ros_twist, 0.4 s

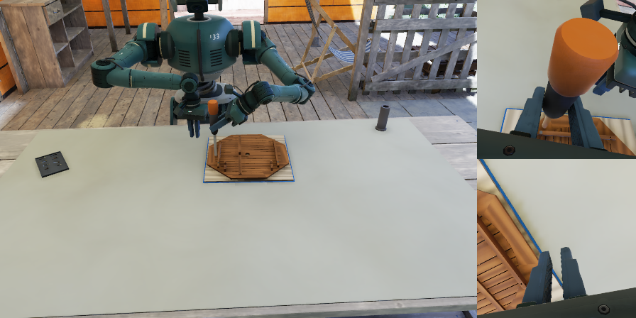R 364 -28 89, 1 1 -100, -29 -96 -1, 12. L 479 55 185, -12 -79 -61, -99 14 1, 29. Base. Camera 1610 95 793, -83 3 -55, 5 100 -1

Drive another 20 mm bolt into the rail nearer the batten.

right_twist: {linear: {x: 0.014, y: -0.218, z: 0.015}, angular: {x: 0.01, y: 0.01, z: -0.56}}
right_gripper: {position: 0.012}
left_twist: {linear: {x: -0.049, y: -0.119, z: 0.099}, angular: {x: 0.00, y: 0.00, z: 0.33}}
left_gripper: {position: 0.000}
cmd_vel: {linear: {x: 0.000, y: 0.000}, angular: {z: 0.000}}
